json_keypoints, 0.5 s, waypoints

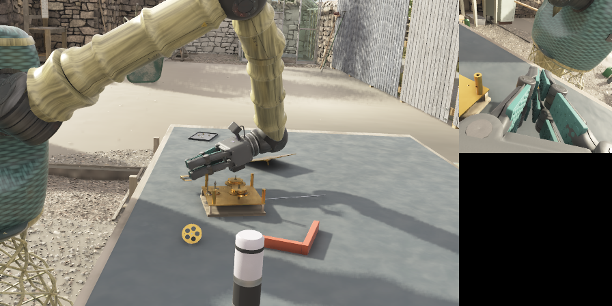R 423 -374 56, -90 32 -30, 34 94 -1, 4. Camera -397 -1291 428, 69 67 -26, 70 -71 5
{"arm": {"points": [531.0, -413.1, 91.9, 419.2, -385.4, 56.2, 427.3, -363.2, 56.0]}}

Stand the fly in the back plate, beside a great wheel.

{"arm": {"points": [531.7, -413.0, 115.3, 420.3, -384.2, 79.8, 427.4, -364.5, 79.7]}}
